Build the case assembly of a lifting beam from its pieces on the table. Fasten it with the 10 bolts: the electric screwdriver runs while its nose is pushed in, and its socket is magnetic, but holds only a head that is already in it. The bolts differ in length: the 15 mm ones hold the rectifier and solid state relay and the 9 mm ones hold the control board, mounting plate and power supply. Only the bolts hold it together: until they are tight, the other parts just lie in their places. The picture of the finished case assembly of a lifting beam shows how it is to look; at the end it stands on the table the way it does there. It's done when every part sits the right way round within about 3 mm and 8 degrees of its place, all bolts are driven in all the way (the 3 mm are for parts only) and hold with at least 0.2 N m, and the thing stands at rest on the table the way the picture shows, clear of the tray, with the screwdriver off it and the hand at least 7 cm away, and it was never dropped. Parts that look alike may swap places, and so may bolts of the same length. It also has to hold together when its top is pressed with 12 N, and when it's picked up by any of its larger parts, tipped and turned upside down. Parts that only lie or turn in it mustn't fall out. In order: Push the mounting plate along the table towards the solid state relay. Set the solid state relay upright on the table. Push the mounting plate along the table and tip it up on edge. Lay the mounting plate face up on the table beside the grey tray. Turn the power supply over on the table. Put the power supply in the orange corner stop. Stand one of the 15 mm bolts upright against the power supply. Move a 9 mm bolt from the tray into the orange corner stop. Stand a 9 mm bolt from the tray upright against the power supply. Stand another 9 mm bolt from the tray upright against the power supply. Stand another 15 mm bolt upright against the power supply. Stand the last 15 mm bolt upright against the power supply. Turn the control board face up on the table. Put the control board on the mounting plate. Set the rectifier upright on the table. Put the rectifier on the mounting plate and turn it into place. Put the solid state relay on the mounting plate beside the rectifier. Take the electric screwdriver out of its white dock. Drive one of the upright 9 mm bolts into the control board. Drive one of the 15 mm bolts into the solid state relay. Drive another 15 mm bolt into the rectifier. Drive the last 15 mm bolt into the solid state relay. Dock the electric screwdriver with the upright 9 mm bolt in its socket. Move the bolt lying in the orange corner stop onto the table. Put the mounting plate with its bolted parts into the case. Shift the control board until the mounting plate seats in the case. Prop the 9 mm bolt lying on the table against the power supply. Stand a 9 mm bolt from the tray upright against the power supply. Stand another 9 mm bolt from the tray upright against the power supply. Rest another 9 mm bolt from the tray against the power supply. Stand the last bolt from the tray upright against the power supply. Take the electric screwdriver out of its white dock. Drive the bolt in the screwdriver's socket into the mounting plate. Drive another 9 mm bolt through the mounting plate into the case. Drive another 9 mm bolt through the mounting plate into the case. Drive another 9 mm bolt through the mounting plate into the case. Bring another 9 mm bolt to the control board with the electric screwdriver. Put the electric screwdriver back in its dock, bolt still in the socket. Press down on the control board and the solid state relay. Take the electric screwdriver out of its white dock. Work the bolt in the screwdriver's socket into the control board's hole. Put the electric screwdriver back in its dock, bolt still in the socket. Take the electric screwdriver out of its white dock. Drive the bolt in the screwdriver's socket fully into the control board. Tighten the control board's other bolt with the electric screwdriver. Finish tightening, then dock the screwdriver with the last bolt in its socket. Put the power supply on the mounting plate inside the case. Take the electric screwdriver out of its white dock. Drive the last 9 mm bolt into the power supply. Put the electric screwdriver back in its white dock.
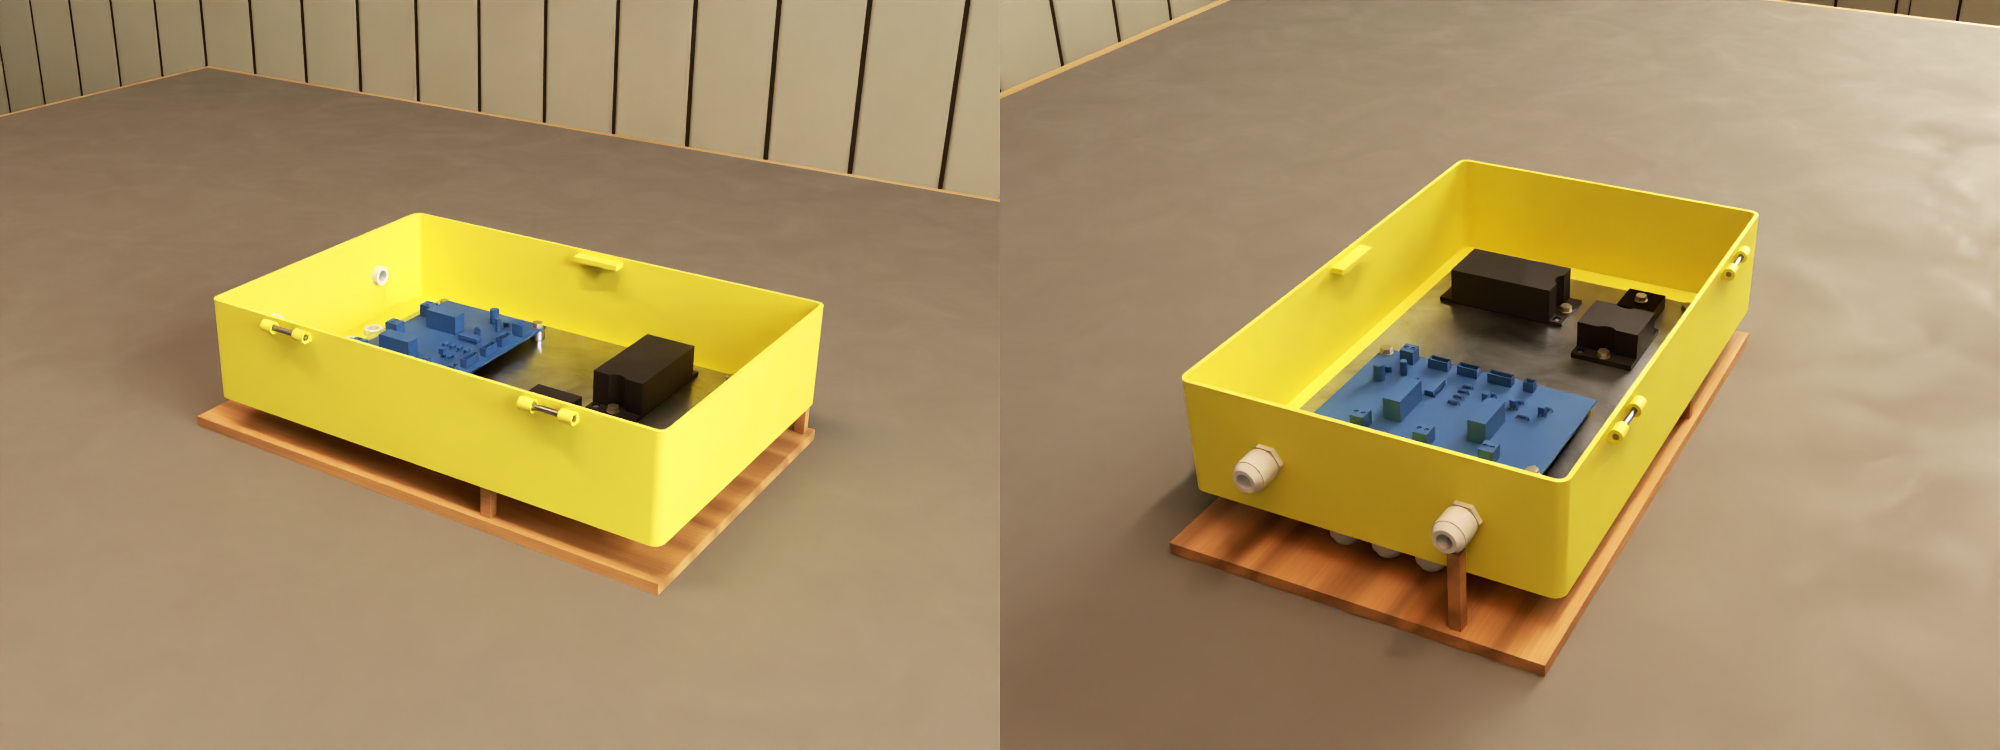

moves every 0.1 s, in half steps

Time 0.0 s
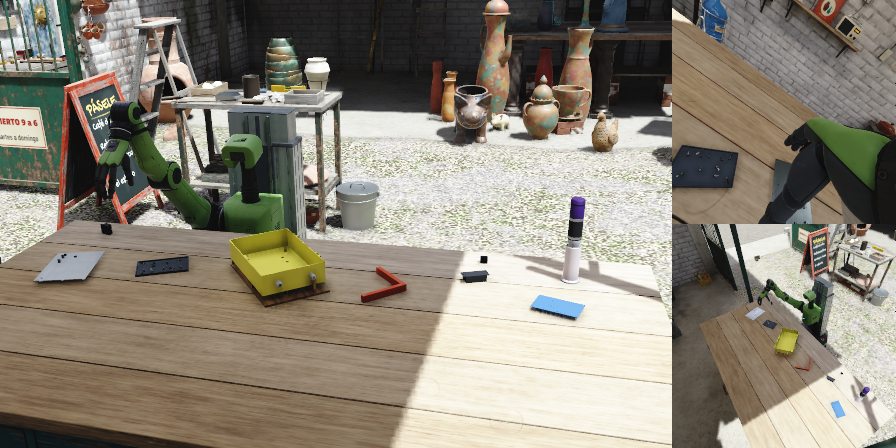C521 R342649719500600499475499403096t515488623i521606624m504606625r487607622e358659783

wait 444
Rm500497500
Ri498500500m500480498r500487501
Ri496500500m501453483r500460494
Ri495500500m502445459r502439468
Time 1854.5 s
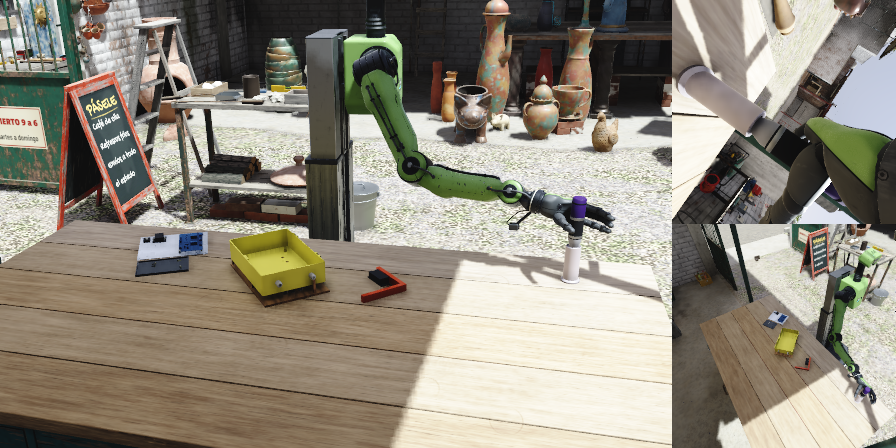C521 R655663655536512407592513537096t515488623i521606624m504606625r487606622e553643725

R481480558500490500500
R475476565500490500500
R472476566500490500500
R474478561500490500500
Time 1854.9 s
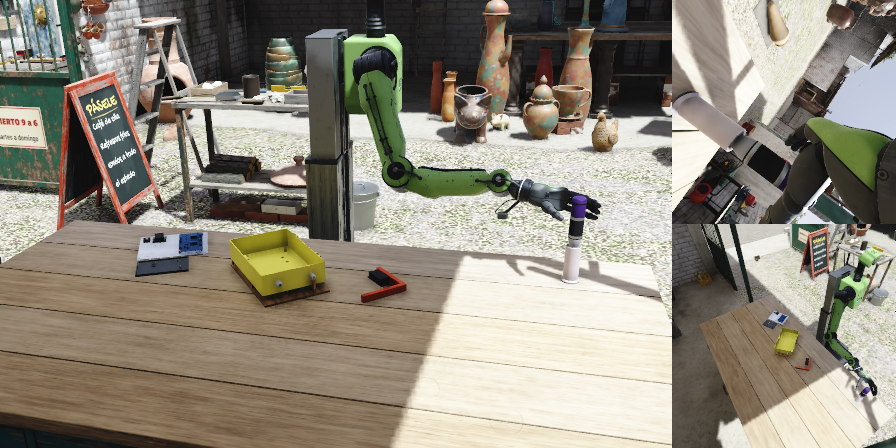C521 R650659667542512410589513543096t515488623i521606624m504606625r487606622e541647726

R476482551500492500500
R481486535500494500500
R491492518
R498498505
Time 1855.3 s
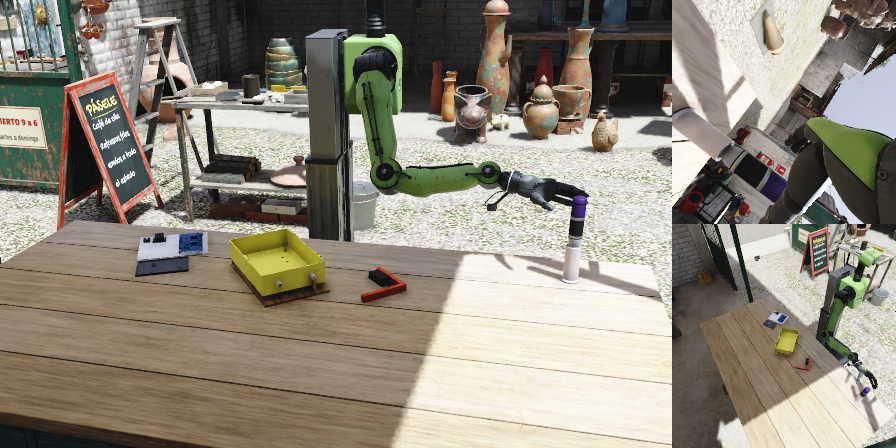C521 R646656675546512412587513547096t515488623i521606624m504606625r487606622e534647725

hold
hold
hold
hold
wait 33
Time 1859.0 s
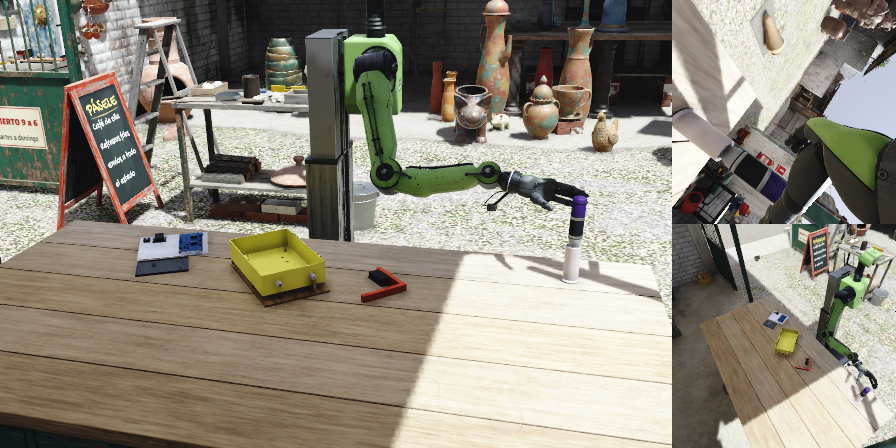C521 R646656675546512412587513547096t515488623i521606624m504606625r487606622e534648726

hold
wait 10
Ri499500500m500487500r500495500
Ri497500500m500461491r500473498
Ri495500500m501444468r502442478
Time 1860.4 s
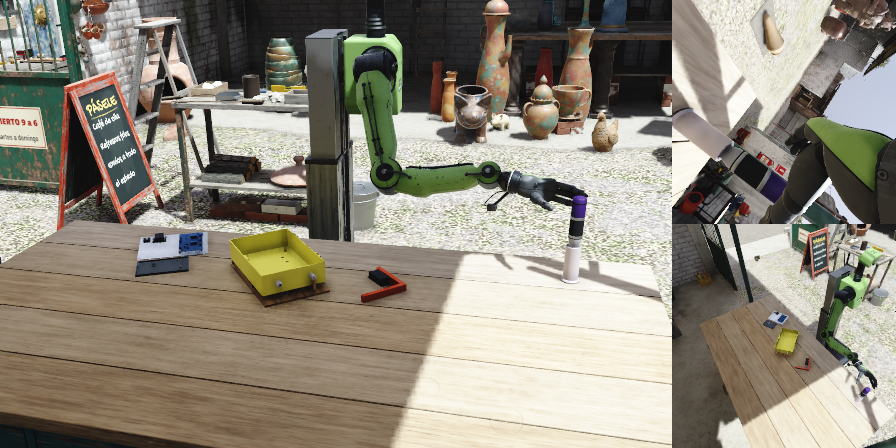C521 R646656675546512412587513547094t515488623i520606624m504589624r487597622e534648726

Rm502455454r503443453
Rm502478461r501466449
Ri499500500m501495480r501491471
Rm500499493r501499491
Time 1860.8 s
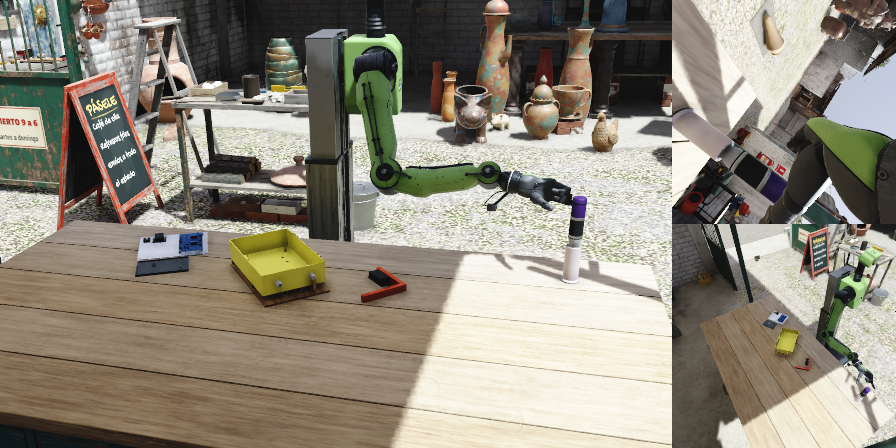C521 R646656675546512412587513547072t515488623i516605624m506544576r490540571e534648726

Rr500500495
hold
hold
hold
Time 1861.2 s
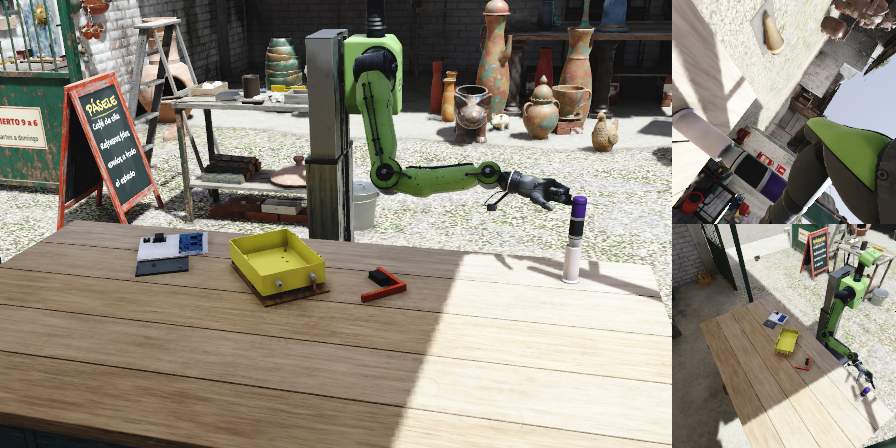C521 R646656675546512412587513547071t515488623i515606624m506544574r490540566e534648726

hold
hold
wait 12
R500496500
R500488500499500498500
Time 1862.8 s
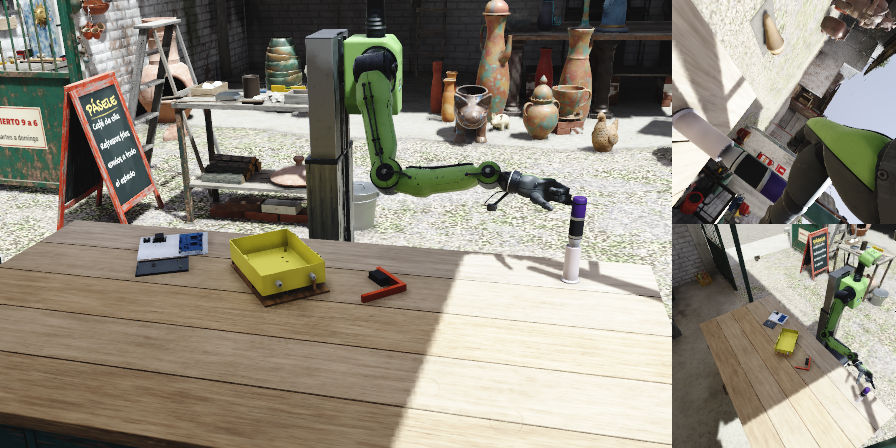C521 R646656675546512412587513547071t515488623i515606624m506544574r490540566e534647725

R500476500
R500460500501502497500
R498444501504506498500
R495428498509510496500
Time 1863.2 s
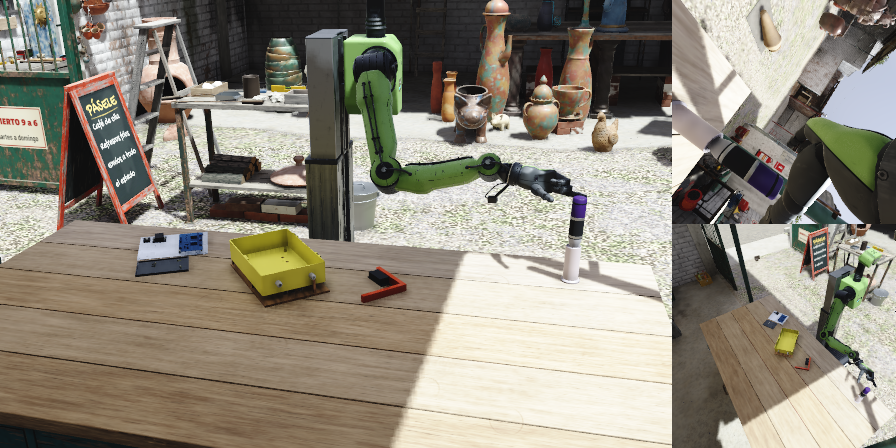C521 R646648675544512411588512546072t515488623i515606624m506544574r490540566e534646723

R492418497515516495500t500511502i500495502
R487420495521522492500t500518502i499489502
R482432495525524493500i500489501
R480448494527524492500t500511500i500488500
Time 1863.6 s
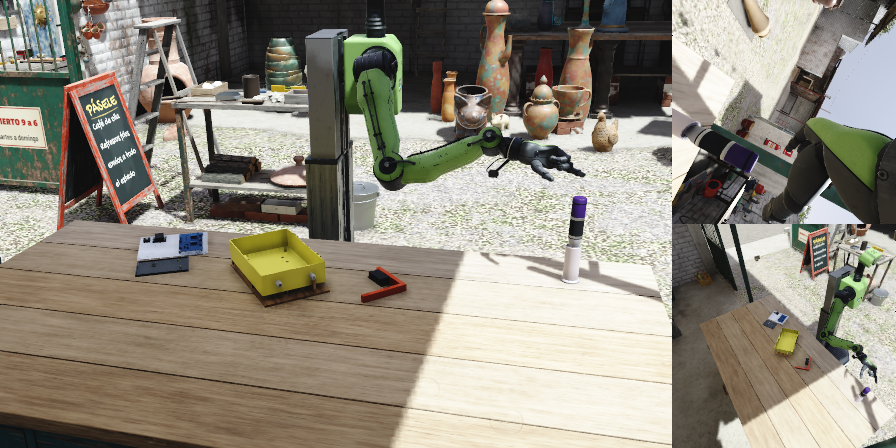C521 R643633674533523408594502534051t515503625i515595626m506544574r490540566e536641718

R480460494527526492500t500511500i500490500
R481468492527526492500t500513500i500488500
R480474494528526493500t500512500i500489500
R480480494528526493500t500510500i500489500
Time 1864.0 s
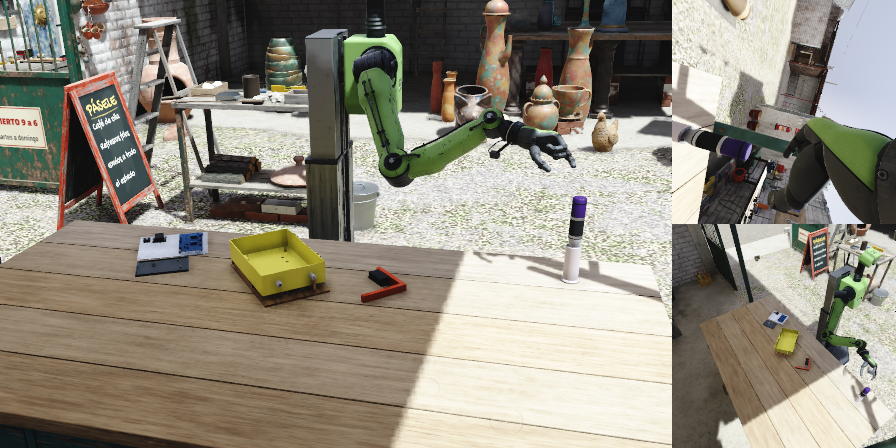C521 R638627673518540410598492516030t515517625i515581626m506544574r490540566e540638716

R479482497528526493500t500508500i500488500
R479486497526526494500t501502499i501494499
R477490498526528494500t502517495i502481495m500500497r500501498
R477492498525528493500t503532488i504468488r500500497
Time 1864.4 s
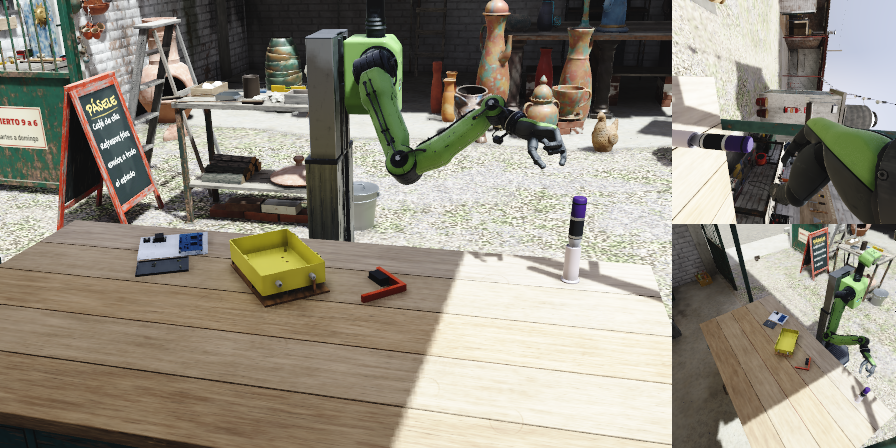C521 R633625673504556417599486495014t516526623i516568624m506543573r490540565e545636715

R477494498525528493500t504536485i505465485m500500497r500500497
R477498498525528493500t503523490i504479491m500500497r500500497
R477500498524528491500t499483506i498517506m500500502r500500503
R475502499523528492500t499483505
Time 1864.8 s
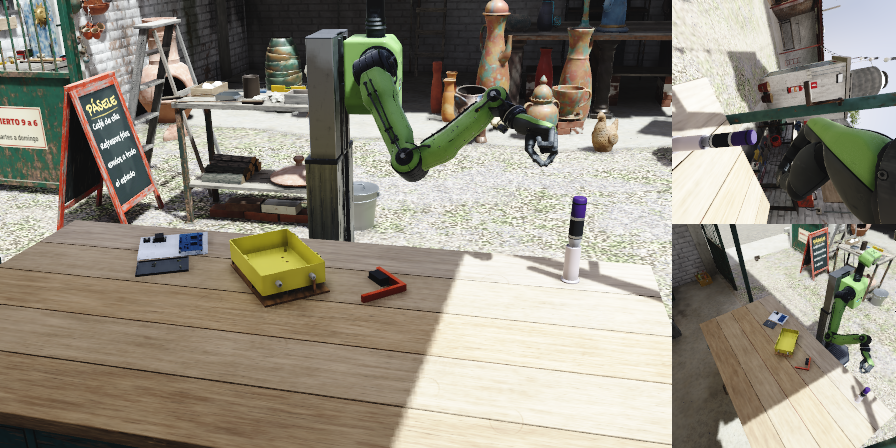C521 R628625673492571430595483473000t516541620i517553621m506543570r490540562e549634715

R473502499522530490500m500499503
R474506501522530490500i499506501m500500502
R476508500519530489500
R476510500519530489500
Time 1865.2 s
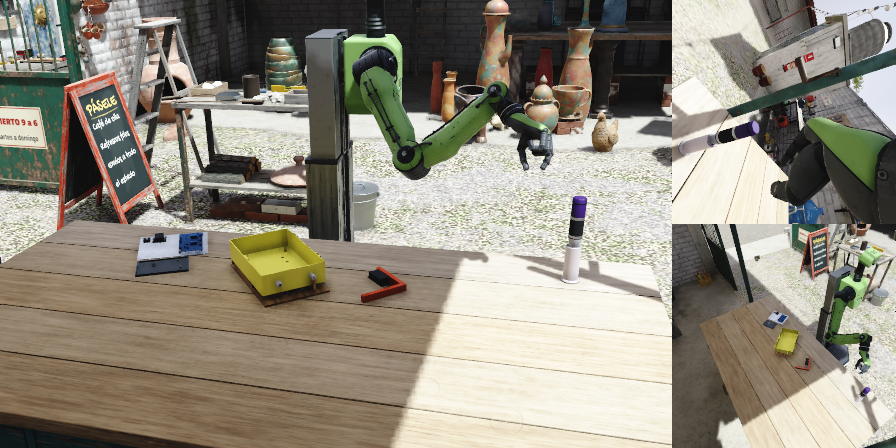C521 R623627674484581444585482451015t515526624i515568626m506543574r490540566e550632714

R474510501519532489500
R474512501517532490500
R476514500516532488500
R476516500515532489500
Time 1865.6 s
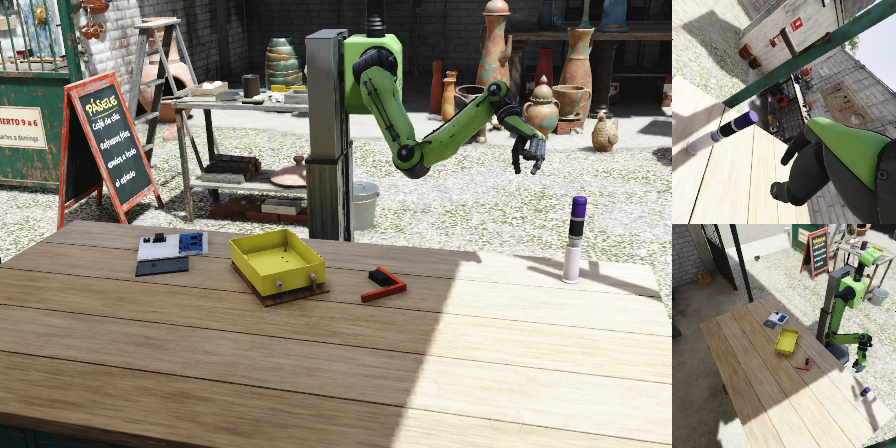C521 R618630675481589459570484431015t515525624i515568626m506543574r490540566e549631713

R474518501514534487500
R474520501512534488500
R474522501512534488500
R474522501510534489500
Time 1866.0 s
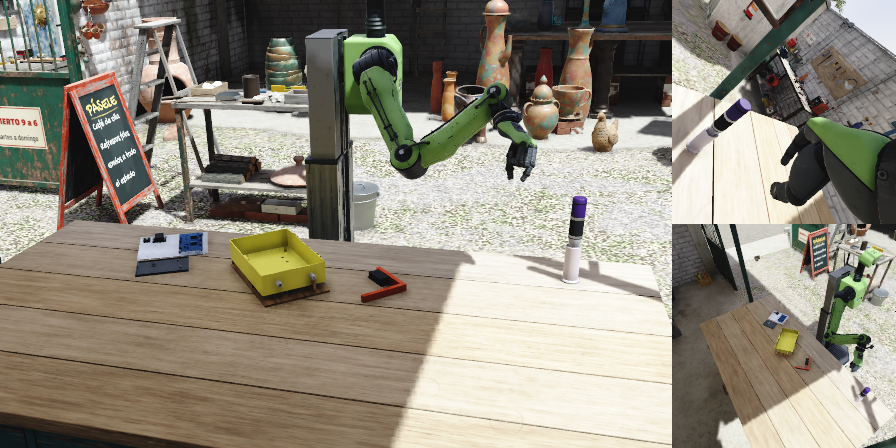C521 R613634675481594473550485415015t515525624i515568626m506543574r490540566e548631712

R474524501509534487500
R474528501507534486500
R473530499504534485500
R471532500501534484500
